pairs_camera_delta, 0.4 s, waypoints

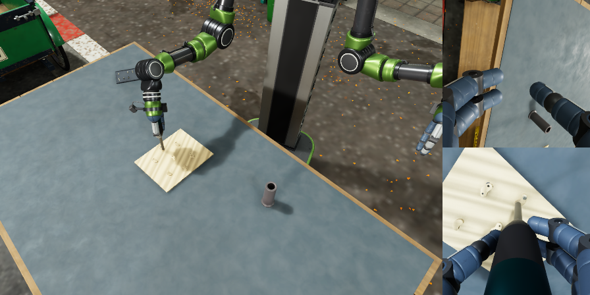R -233 -61 1163, 1 64 77, -7 -77 64, 21, tips 0 -20 145, 12 19 146, -12 17 146. L 614 4 937, -31 88 37, -50 18 -85, 26, tips 0 22 146, 12 -21 147, -12 -21 147. Base. Camera 992, 0 -63 -78

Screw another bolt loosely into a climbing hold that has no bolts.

R: position x=+0 y=+2 z=+6 rotation rx=+0.4 ry=-0.1 rz=+0.1 grip=-15 thumb thumb_x=+0 thumb_y=+21 thumb_z=-8 index index_x=+0 index_y=-18 index_z=-8 middle middle_x=+0 middle_y=-19 middle_z=-7 | L: position x=-1 y=+0 z=+0 grip=+1 thumb thumb_x=+0 thumb_y=+0 thumb_z=+0 index index_x=+0 index_y=+1 index_z=+0 middle middle_x=+0 middle_y=+0 middle_z=+0 | base forward=+0 left=+0 turn_left=+0.0
